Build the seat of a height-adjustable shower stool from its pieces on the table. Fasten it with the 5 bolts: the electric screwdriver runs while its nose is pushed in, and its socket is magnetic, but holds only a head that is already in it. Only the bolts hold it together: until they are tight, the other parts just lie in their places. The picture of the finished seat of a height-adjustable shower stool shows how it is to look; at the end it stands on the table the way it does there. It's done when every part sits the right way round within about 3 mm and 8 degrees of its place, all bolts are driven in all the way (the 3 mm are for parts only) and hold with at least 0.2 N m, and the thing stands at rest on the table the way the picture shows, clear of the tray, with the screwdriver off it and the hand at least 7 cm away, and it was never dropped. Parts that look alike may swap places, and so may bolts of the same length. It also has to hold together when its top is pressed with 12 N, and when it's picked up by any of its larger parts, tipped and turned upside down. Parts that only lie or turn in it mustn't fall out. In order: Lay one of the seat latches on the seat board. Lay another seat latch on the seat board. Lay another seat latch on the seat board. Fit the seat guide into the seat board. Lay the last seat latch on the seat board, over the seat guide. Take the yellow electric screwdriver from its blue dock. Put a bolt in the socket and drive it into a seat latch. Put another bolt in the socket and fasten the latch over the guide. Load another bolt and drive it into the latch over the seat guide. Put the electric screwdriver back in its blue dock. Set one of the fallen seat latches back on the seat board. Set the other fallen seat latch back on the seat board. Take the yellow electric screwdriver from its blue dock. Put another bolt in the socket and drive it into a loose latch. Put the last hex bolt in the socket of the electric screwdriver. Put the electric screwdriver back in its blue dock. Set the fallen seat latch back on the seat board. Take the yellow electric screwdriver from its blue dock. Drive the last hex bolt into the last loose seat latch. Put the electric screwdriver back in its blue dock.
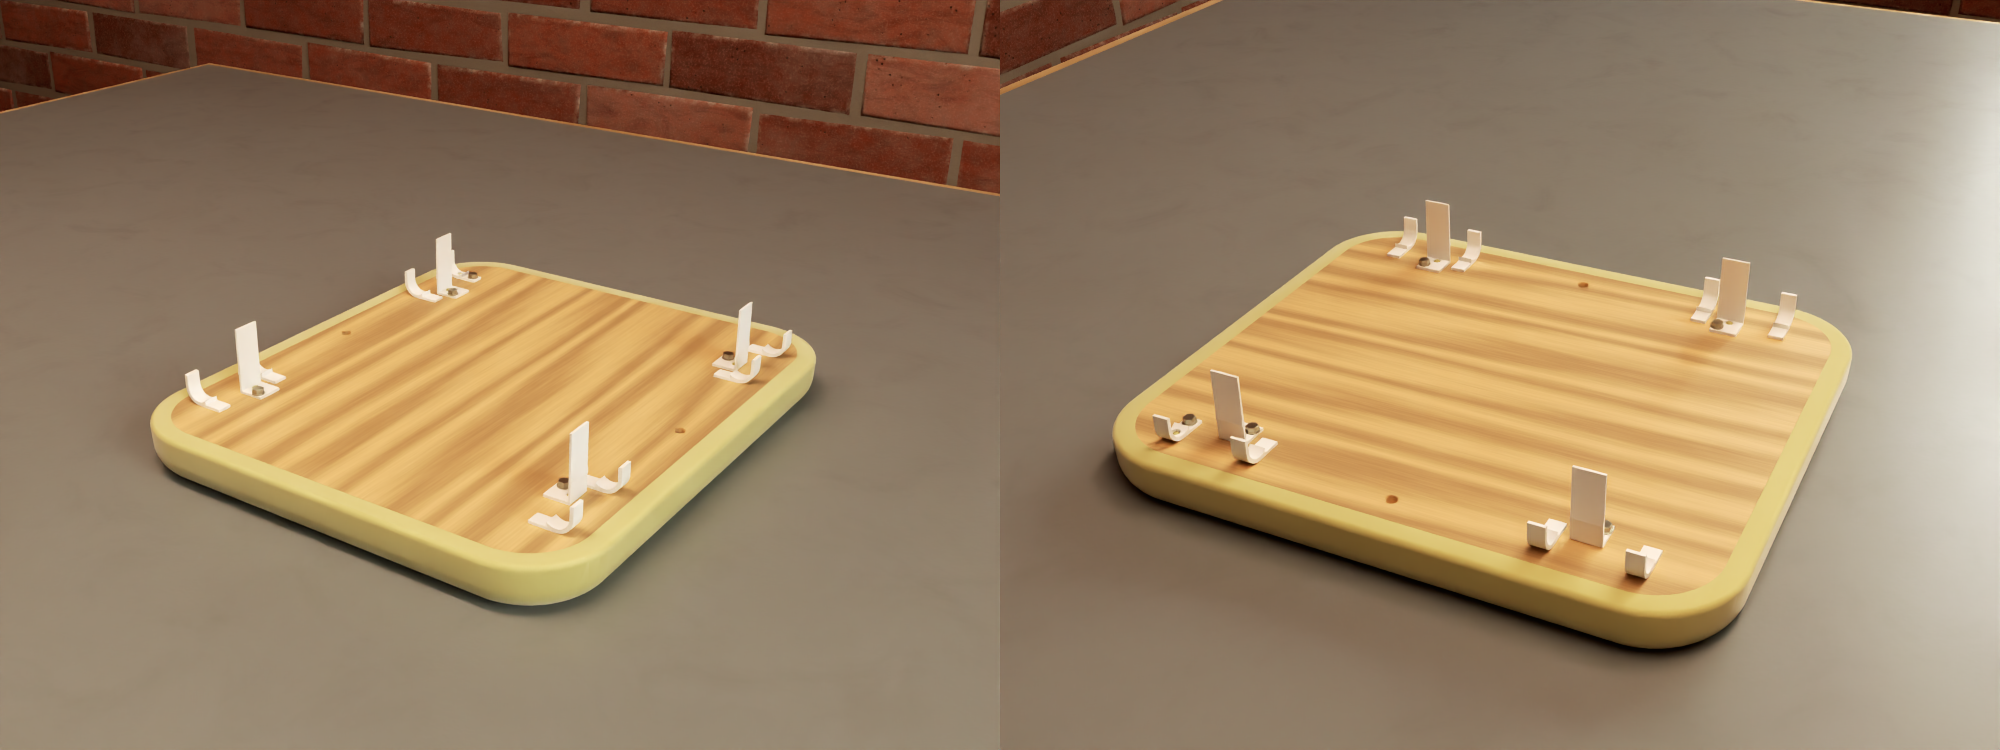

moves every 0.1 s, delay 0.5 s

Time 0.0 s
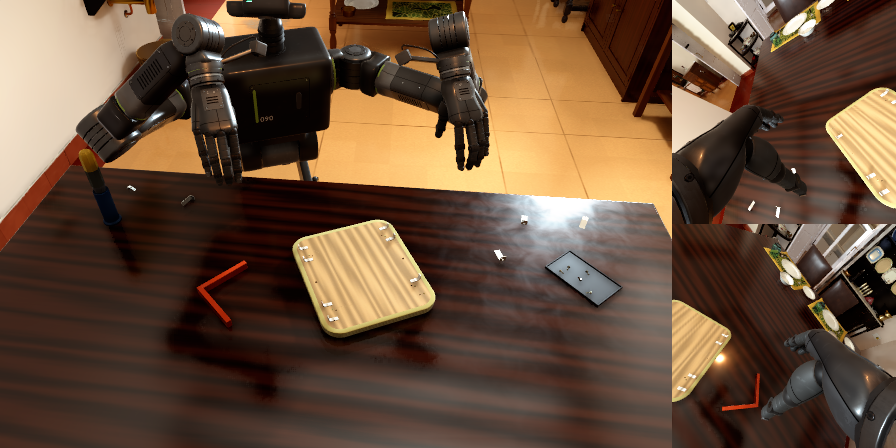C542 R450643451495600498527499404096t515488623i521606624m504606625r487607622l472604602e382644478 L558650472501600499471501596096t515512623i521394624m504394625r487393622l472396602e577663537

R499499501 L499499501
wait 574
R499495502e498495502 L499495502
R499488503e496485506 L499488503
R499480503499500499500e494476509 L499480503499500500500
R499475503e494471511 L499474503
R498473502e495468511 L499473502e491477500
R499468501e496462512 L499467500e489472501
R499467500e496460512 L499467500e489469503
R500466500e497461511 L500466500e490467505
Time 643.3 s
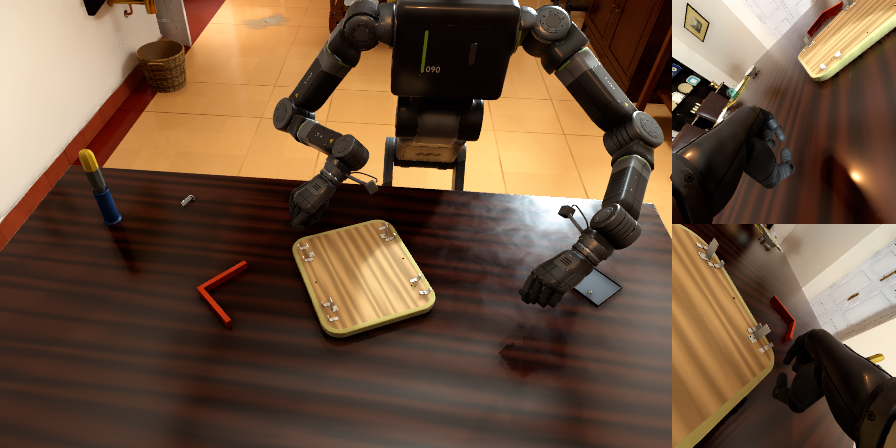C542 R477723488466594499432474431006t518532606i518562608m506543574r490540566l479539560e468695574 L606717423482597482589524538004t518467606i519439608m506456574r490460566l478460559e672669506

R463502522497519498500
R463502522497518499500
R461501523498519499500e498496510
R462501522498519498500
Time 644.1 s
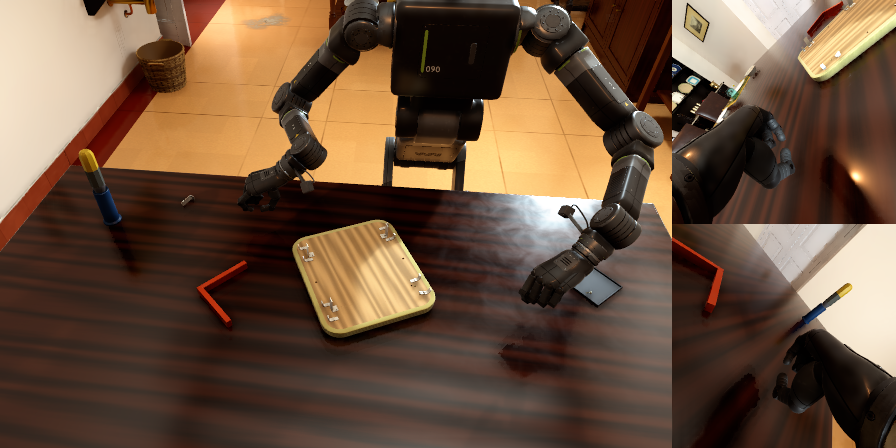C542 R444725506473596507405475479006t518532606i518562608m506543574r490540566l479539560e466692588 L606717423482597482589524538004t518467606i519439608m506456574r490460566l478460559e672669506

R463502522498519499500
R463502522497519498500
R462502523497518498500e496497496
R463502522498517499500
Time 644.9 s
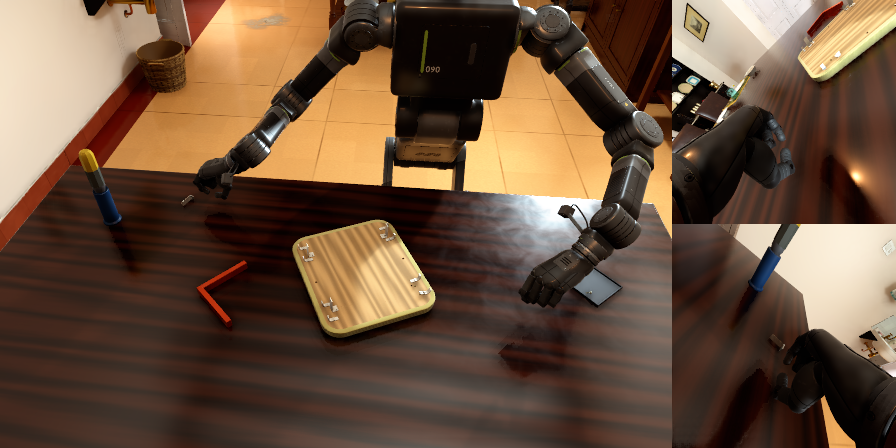C542 R413728524485598511407482531006t518532606i518562608m506543574r490540566l479539560e466691590 L605717423482597482589524538004t518467606i519439608m506456574r490460566l478460559e672669506

hold
hold
R501499500
hold
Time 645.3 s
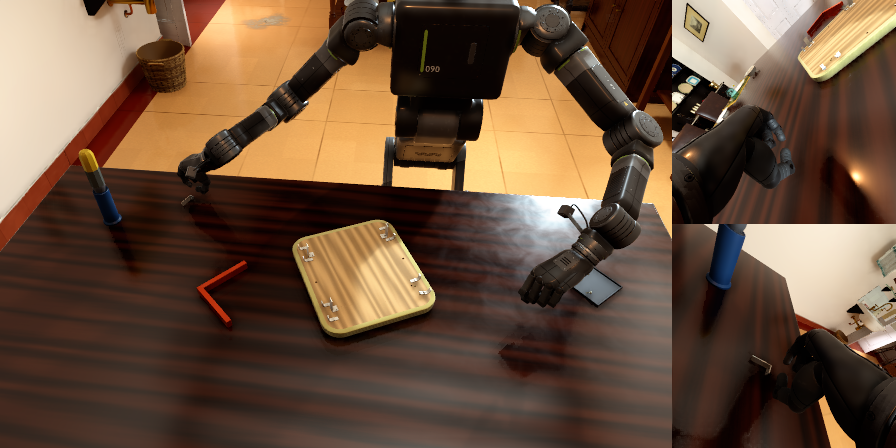C542 R398729534490599510417486554006t518532606i518562608m506543574r490540566l479539560e464690587 L605717423482597482589524538004t518467606i519439608m506456574r490460566l478460559e672668506

hold
hold
hold
hold
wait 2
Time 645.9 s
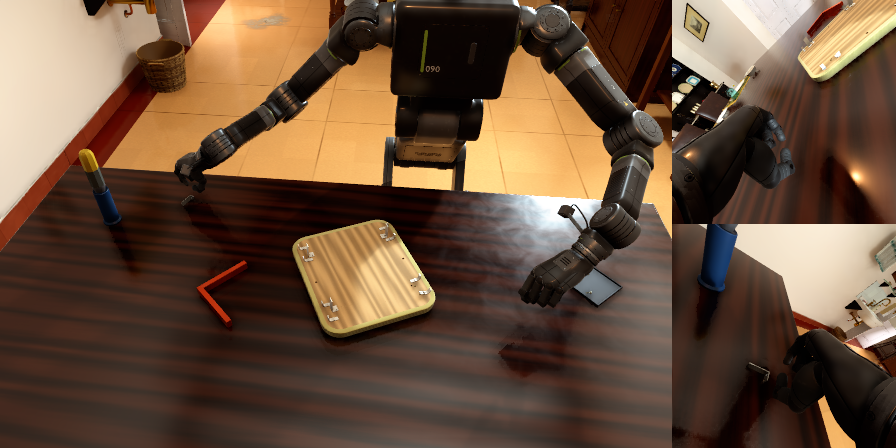C542 R396729534490599510418487556006t518532606i518562608m506543574r490540566l479539560e463689586 L605717423482597482589524538004t518467606i519439608m506456574r490460566l478460559e672668506

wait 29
R498501493
R495505485501500500500
R495508485
R496509490
R499510495
R501510498
R501506500
hold
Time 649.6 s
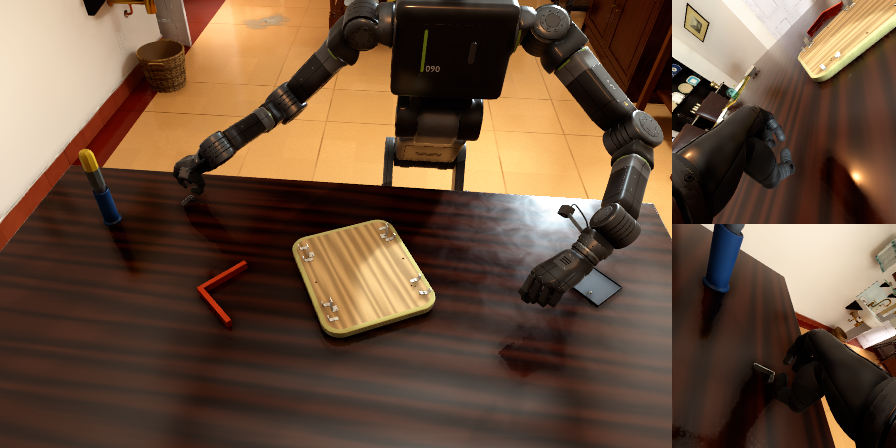C542 R395730532491599510418486556006t518532606i518562608m506543574r490540566l479539560e462689583 L605717424482597482589524538004t518467606i519439608m506456574r490460566l478460559e672668506

hold
R501499500
hold
hold
